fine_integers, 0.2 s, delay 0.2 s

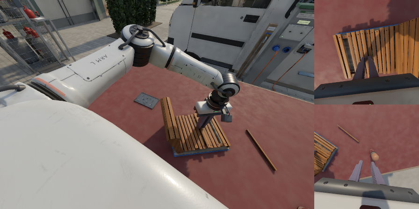R 380 -375 258, 0 0 -100, -34 -94 0, 32. L 479 13 57, 0 0 -100, -66 75 0, 12. Base. Head 35 50. Camera 133 44 538, 53 37 -77, 57 -82 0
38045,-37506,25846,-30939,5423,26,3245,47868,1306,5683,11133,-29344,-27,1249,0,0,0,6098,8722

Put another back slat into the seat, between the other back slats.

38044,-37509,25843,-30938,5423,27,3245,47883,1348,5097,11132,-29348,-37,880,-16,0,0,6094,8722
